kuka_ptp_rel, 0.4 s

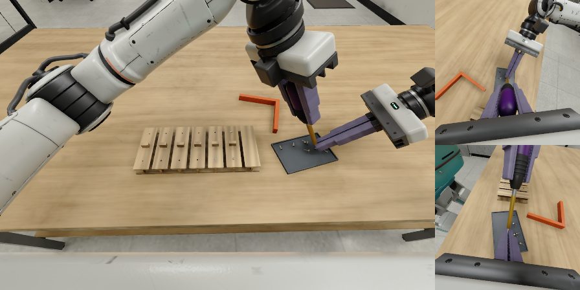R joints 52 78 -55 104 -58 75 -71, 404 -264 39, 0 67 -74, 100 0 -1, 2. L joints 79 0 -60 90 80 -87 26, 404 -178 150, 0 -54 -84, -85 -44 29, 31. Torso joints 208. Base. Camera 142 0 407, 58 0 -82, 0 -100 0

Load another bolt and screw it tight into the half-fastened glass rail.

R: PTP_REL {A1 -0.04, A2 0.03, A3 0.00, A4 -0.08, A5 0.03, A6 0.02, A7 -0.12}
R: GRIP(13.2)
L: GRIP(0.0)
